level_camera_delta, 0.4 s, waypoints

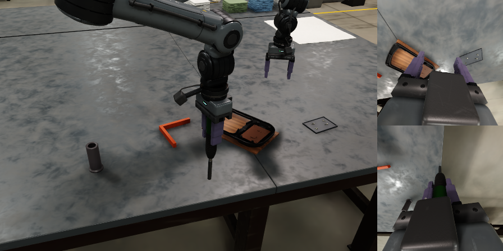R 63 523 723, 0 100 0, 50 0 -87, 31. L 355 581 1222, 1 100 0, 98 -1 -18, 76. Base. Camera 758, 0 56 83, 100 0 0

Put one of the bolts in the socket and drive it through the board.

R498499498500500500469 L498501498500500500500 B510509511
